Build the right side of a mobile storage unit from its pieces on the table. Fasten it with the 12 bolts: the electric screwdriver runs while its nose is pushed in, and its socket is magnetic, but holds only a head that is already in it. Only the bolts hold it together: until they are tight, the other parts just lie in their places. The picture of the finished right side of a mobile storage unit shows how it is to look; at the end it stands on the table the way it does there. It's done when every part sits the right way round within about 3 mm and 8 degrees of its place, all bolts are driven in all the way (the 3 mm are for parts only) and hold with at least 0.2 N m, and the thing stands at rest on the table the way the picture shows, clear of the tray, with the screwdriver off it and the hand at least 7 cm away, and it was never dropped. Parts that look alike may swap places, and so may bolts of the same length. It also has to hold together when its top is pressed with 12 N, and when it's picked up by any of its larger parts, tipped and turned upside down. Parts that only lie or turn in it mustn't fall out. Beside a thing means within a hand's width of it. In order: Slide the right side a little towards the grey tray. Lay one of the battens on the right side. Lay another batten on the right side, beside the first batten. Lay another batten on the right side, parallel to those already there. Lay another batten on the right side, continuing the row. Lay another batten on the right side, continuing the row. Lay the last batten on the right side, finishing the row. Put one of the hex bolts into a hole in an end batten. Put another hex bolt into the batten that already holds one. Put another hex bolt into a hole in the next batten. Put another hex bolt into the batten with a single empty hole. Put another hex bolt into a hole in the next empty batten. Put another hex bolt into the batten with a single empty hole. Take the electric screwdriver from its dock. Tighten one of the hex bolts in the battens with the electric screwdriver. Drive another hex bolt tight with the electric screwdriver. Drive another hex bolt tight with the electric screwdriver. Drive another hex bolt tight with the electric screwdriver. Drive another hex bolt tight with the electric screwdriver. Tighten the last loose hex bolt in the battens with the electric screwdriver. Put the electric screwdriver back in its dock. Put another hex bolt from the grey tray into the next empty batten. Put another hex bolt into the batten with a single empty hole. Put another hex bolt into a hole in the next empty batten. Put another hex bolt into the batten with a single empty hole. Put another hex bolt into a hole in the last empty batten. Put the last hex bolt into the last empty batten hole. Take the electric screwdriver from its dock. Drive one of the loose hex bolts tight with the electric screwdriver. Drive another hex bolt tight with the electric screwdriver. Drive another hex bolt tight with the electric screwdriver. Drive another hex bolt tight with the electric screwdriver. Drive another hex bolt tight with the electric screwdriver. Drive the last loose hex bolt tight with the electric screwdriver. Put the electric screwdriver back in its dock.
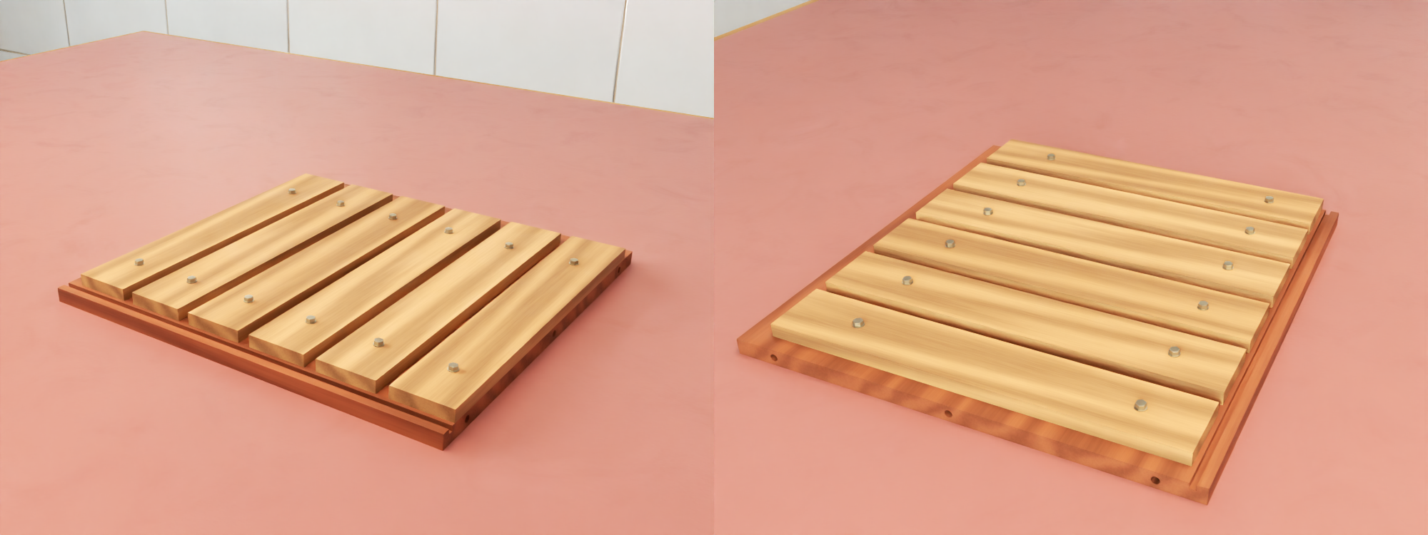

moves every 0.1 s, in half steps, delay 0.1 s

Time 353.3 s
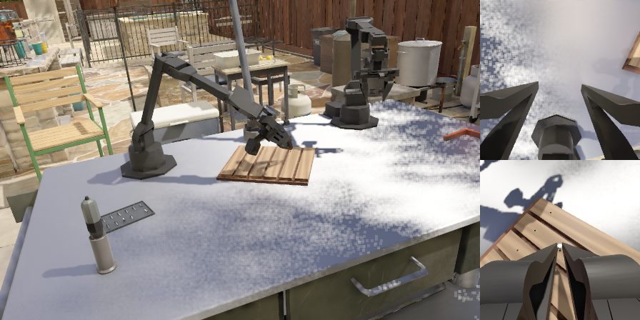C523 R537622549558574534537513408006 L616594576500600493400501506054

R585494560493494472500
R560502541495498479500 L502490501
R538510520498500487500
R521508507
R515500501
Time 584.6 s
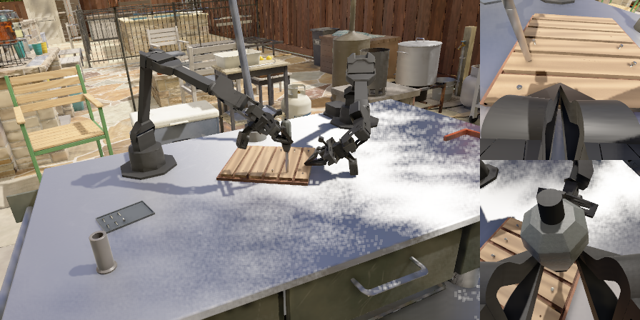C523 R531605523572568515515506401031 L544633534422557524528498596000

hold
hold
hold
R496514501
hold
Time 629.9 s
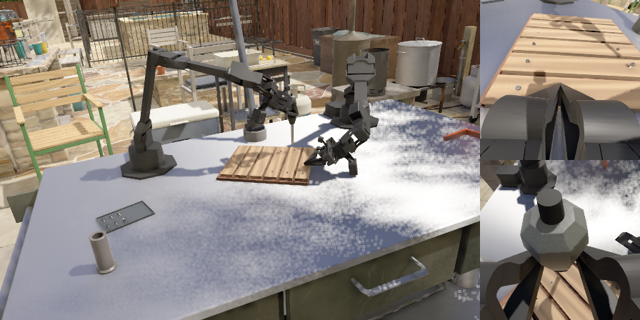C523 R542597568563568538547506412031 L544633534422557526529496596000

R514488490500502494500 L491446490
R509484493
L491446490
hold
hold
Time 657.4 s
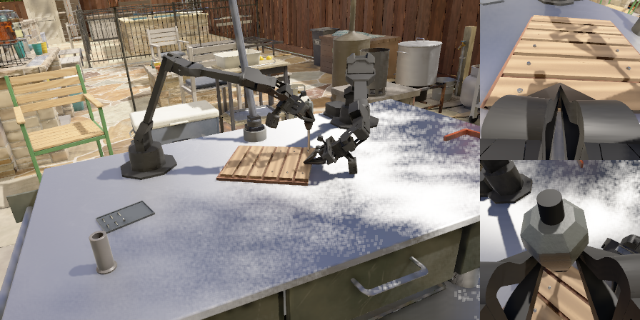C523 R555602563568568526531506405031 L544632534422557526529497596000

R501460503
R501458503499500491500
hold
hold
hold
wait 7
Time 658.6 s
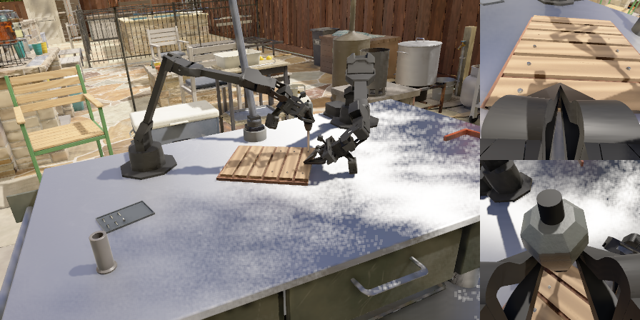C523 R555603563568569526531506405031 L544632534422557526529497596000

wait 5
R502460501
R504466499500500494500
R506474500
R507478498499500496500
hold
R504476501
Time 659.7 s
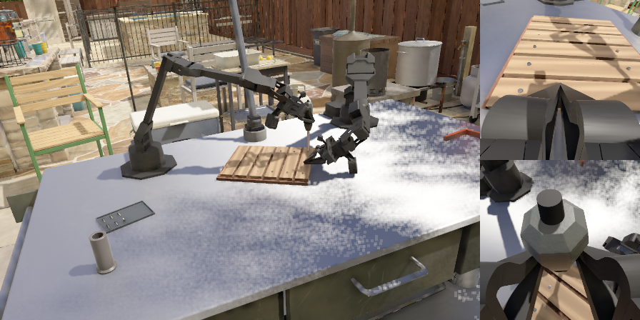C523 R555603563568569526531506405031 L544632534422557526529497596000

R499474502
R497474503
R497476503501498496500
R499478502501500496500
R503480499
R507480498
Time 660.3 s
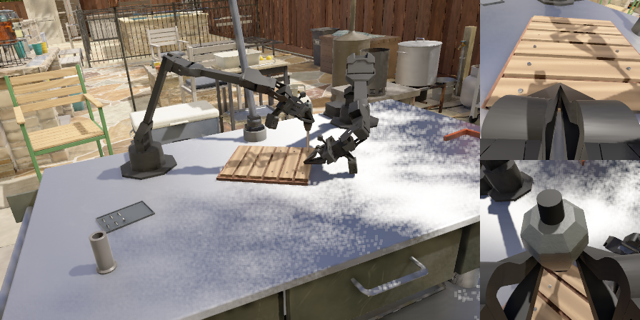C523 R555603563568569527531506405031 L544632534422557526529497596000

R508480496499502496500
hold
R508478496
R503476497
R500476500
R498476499499500496500
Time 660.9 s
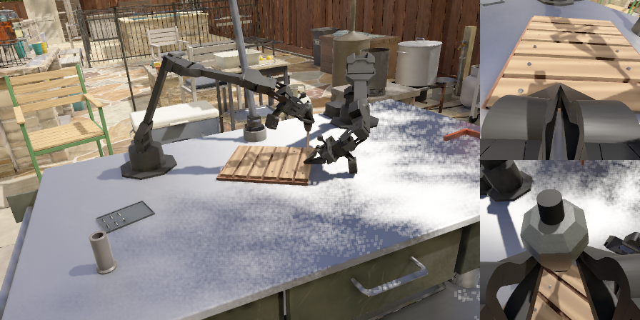C523 R555604563567569526531506405031 L544631534422557526529497596000

hold
R498478499
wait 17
R498482499
R500486500
R499492497499500497500
R499500497498500499500
R499504497
R499508497497500501500
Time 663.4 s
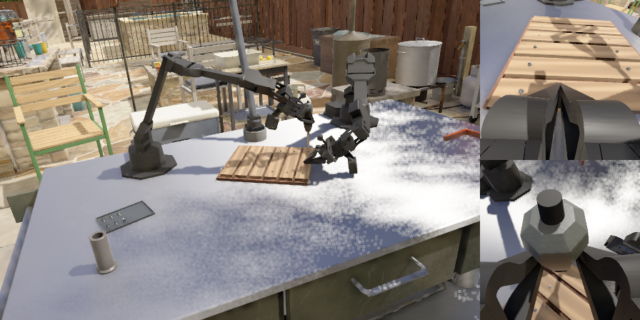C523 R555604563568569526531506405031 L544631534422557526529497596000

R497510497
R496512499
hold
R497512497
R497510497499498504500
hold
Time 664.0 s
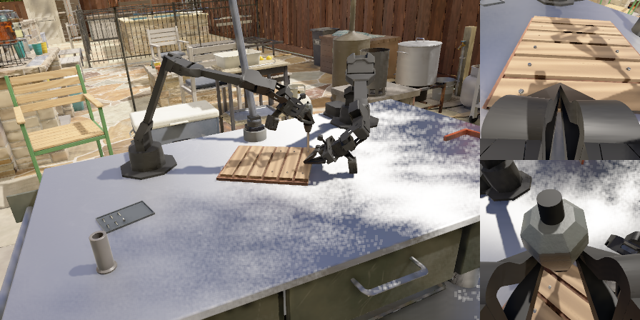C523 R555605563568569526531506405031 L544631534422557525529497596000

R497510497
R497512497
hold
hold
R497512497
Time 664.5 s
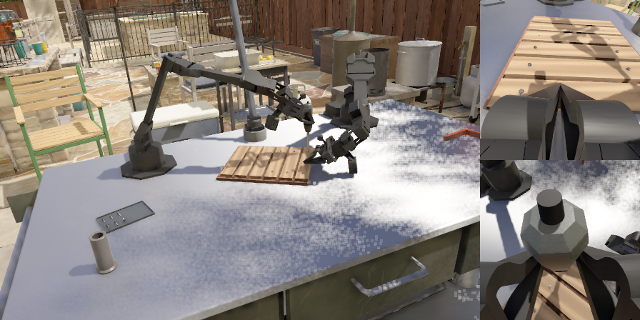C523 R555605563568569526531506405031 L544631534422557525529497596000

hold
R496514499
hold
hold
hold
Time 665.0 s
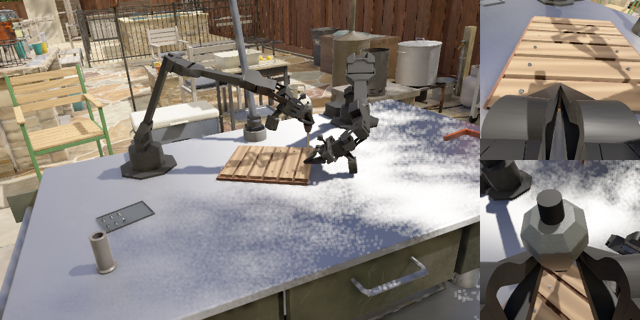C523 R555605563568569526531506405031 L544631533422557525529497596000

hold
hold
R496514499
hold
hold
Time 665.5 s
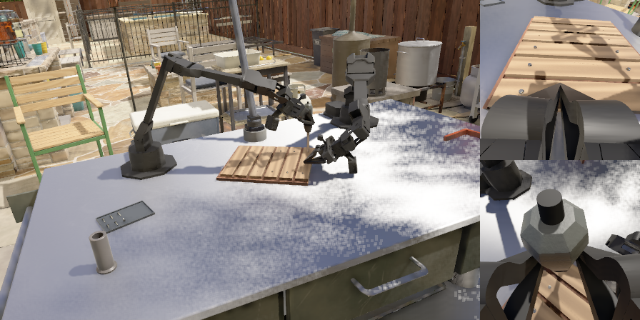C523 R555605563568569526531506405031 L544631533422557525529497596000

R497514497
hold
R496516499
hold
hold
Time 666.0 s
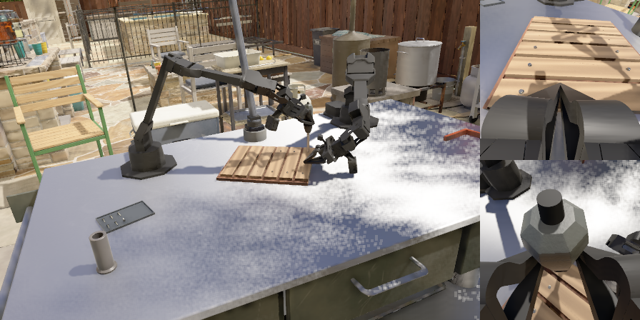C523 R555605563567569526531506405031 L544631533422557525529497596000

R495516496
hold
hold
hold
R495516496
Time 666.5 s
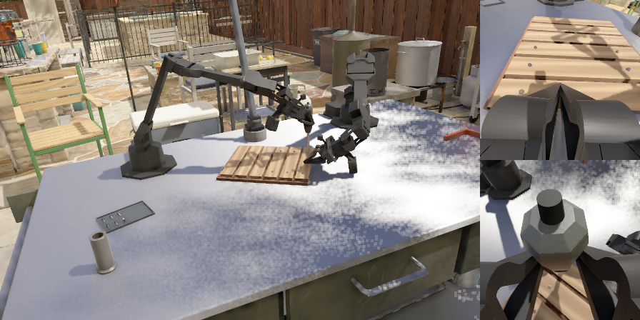C523 R555606563567569526531506405031 L544631533422557525529497596000

hold
R497518497
hold
hold
hold
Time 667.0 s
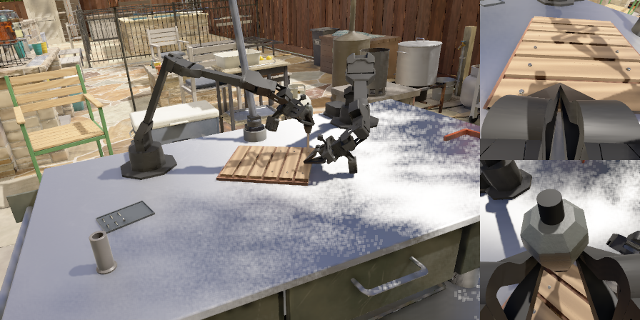C523 R555606563567569526531506405031 L544631533422557525529497596000

hold
R495516496
R494518498
hold
hold
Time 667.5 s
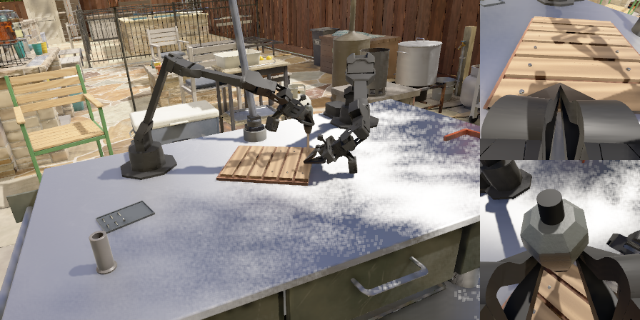C523 R555606563567569526531506405031 L544631533422557525529497596000

L494460492
L494472494
R495518496 L493484495495500502500
R496518499 L494490498497500503500
L495496502
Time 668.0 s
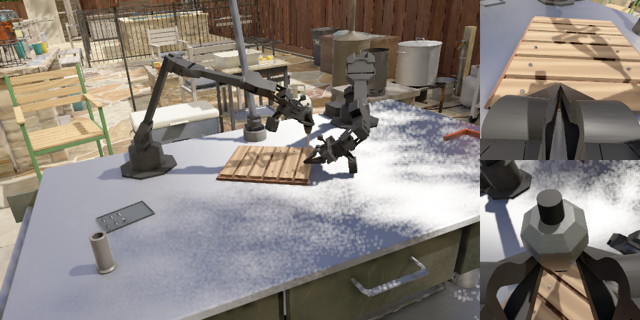C523 R555606563568569526531506405031 L544631533422557525529498596000

L497500503499502502500
R496518499 L497504503
L499504504500502500500
R496518499 L501502503499502497500
L501504504
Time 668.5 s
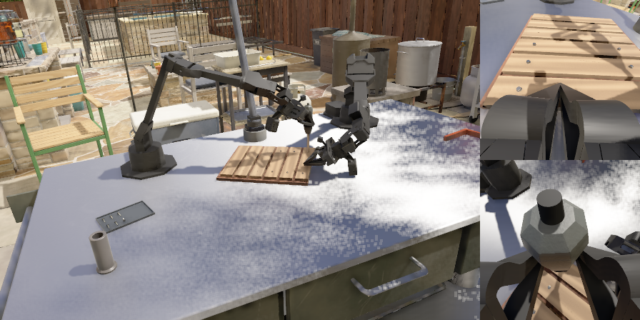C523 R555606563568569526531506405031 L544633534422557525529497596000

L501506504
hold
hold
hold
hold
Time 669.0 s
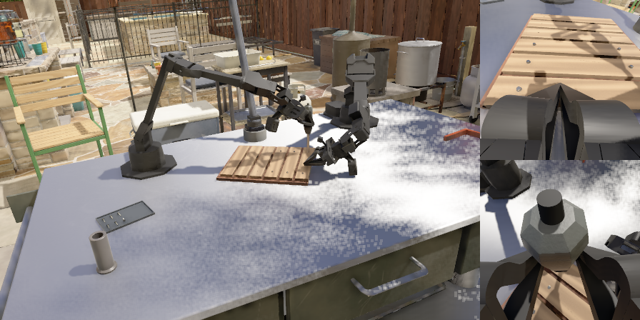C523 R555606563568569526531506405031 L544633534422557525529497596000

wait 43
R496516501
R496512501
R498508499497498501500
R500502500
R500494500498500499500
R501488498499500497500
R503482499
R505474498499502496500
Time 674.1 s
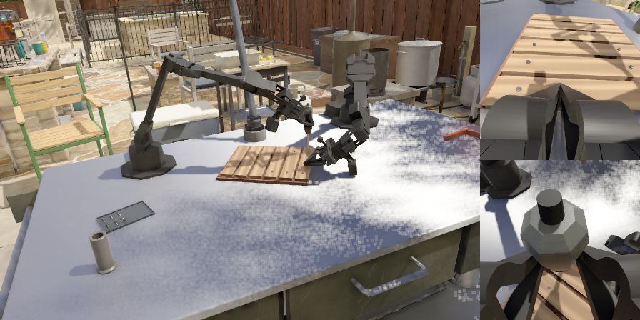C523 R555606563568569526531506405031 L544633534422557525529497596000

R507468498500502494500
R507462498501502492500
R509454499
R509446499500502489500
R509436499500500489500 L501504503
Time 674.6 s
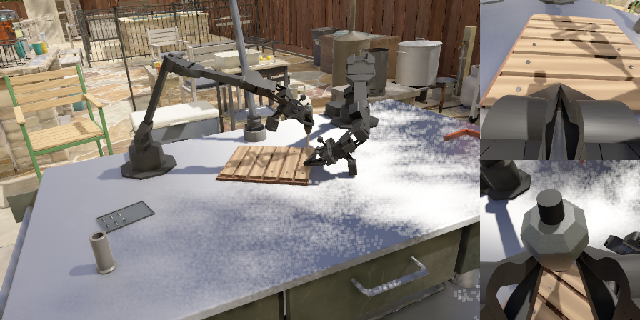C523 R555606563568569526531506405031 L544633534422557526529497596000

R508424496500500487500 L501500503
R501408490 L499492502498502499500
R490398473500504487500 L498480499497502501500
R475398444500508489500 L497464497
R463400414500512489500 L498444495495500502500
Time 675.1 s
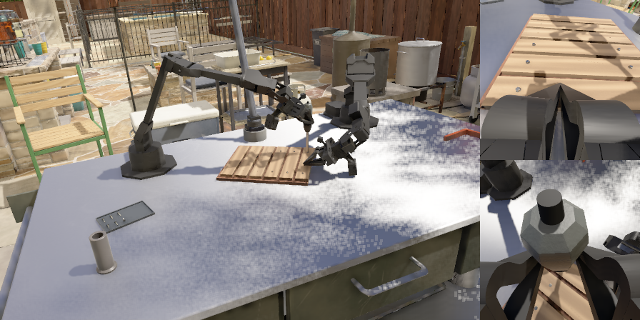C523 R554604563566570527531507405031 L544633534422557526529497596000

R448412390501516492500 L500418494496496501500
R436424375500518494500 L514396497498492495500
R431426373500520494500 L538384507506482483500
R427424376498520493500 L566392524515472469500
R426424380498522493500 L595402538524458456500
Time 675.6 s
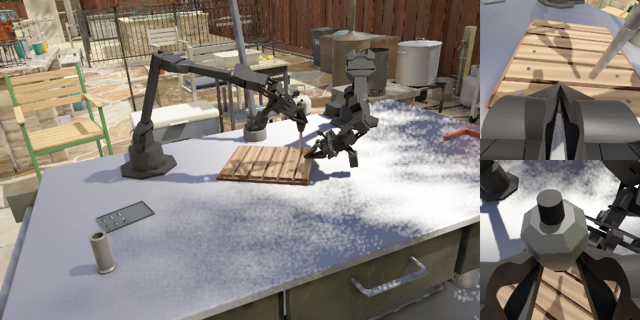C523 R545597544567571522522509403031 L545625535424559526526491596000

R425426382498522493500 L610408548529450449500
R423428383499522491500 L618410557528442446500
R421430383499522491500 L619416560526438446500
R417434381497524490500 L621420565521434446500
R415436382496524492500 L623426565517430447500
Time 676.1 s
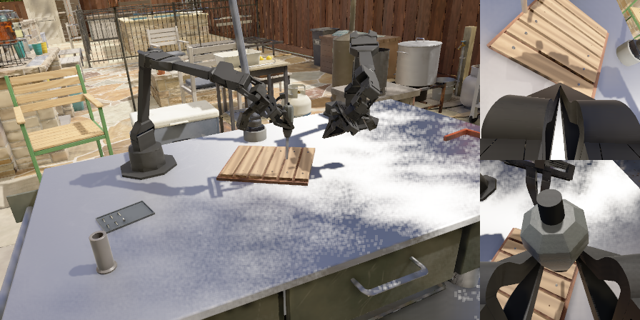C523 R532593523568572513509510401031 L562614544438576521491467594000

R411440385496524492500 L627430567513426447500
R408440389496524492500 L630436565507424450500
R407440392494524492500 L630442570505422451500
R406440394494526492500 L627446571500420453500
R403440397493526491500 L625450572497418456500
